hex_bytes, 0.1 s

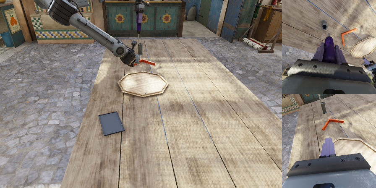R -41 458 1119, 12 45 88, 99 0 -14, 0. L -14 313 1594, -4 98 -18, 40 -15 -90, 33. Base. Camera 595, 0 54 84, 100 -1 0

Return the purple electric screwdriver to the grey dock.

800800800800800800FFD8127EC7F582E81B868FC8800800800
